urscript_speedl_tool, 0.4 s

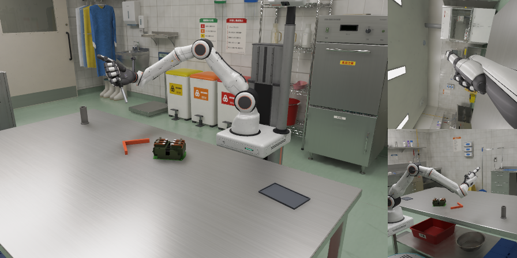R -385 215 1635, 21 -52 -83, -93 15 -33, 0, tips 93 135 113, 31 69 103, 7 68 101, -17 65 96, -41 66 93. Base. Camera 598, 0 33 95, 100 1 0

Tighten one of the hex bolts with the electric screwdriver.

speedl(in_tool([-0.130, -0.108, 0.157, 0.53, -0.30, 0.14]), a=5)
rq_move(255)
set_thumb([0.000, 0.000, 0.000])
set_index([0.000, 0.000, 0.000])
set_middle([0.000, 0.000, 0.000])
set_ring([0.000, 0.000, 0.000])
set_little([0.000, 0.000, 0.000])
set_base([0.000, 0.000, 0.000])
